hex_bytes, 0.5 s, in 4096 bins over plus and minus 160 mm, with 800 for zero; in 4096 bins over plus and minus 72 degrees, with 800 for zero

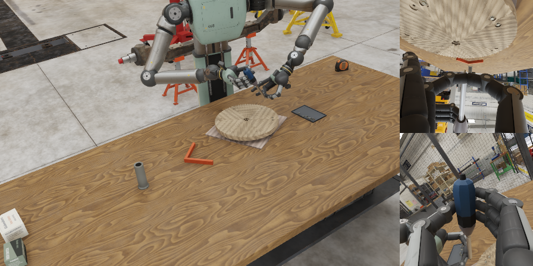R 141 764 1642, 70 -15 -70, -56 49 -67, 25, tips 0 -23 145, 23 20 147, 0 19 146, -23 19 146. L 220 901 1682, -67 63 -39, 51 0 -86, 0, tips 0 8 128, 23 -84 143, 0 -3 130, -23 -78 145. Base. Camera 1801, -6 53 84, 99 11 0

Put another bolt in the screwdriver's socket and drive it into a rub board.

800800800800800800EB780080080080080080080080080080080080085E802807800800800F1A80086B8288007867A38007448398006E475D800800800
